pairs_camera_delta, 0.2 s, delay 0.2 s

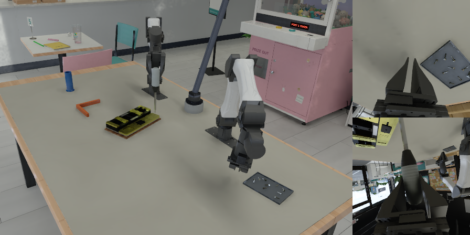R -97 -183 1486, 5 85 -53, 100 1 10, 37. L 223 183 1150, -16 86 49, 94 29 -20, 13. Camera 723, 3 -89 -45

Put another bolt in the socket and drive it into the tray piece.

R: position x=+0 y=+0 z=+0 grip=-10 | L: position x=+47 y=+19 z=-19 rotation rx=-2.7 ry=+6.3 rz=-3.6
